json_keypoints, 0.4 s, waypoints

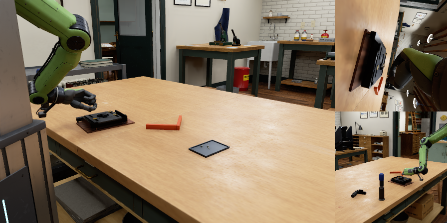R 11 -612 79, -87 -21 -45, 19 -98 10, 0, tips 18 41 106, 19 54 108, 6 44 71, -10 41 63. Base. Camera -583 324 389, 29 -91 -29, -95 -30 -1
{"arm": {"points": [115.1, -586.9, 132.5, 8.9, -602.7, 78.0, 12.6, -622.2, 80.0], "thumb": [17.8, 41.2, 106.2], "index": [18.8, 54.2, 107.8], "middle": [6.4, 43.5, 70.8], "ring": [-9.9, 40.7, 63.3]}, "base": [0.0, 0.0, 0.000]}

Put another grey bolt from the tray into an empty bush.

{"arm": {"points": [110.0, -587.1, 130.2, 3.5, -602.4, 76.2, 7.1, -622.0, 78.2], "thumb": [16.8, 42.2, 105.2], "index": [19.2, 53.2, 107.2], "middle": [6.4, 43.5, 70.9], "ring": [-9.9, 40.7, 63.4]}, "base": [0.0, 0.0, -0.014]}
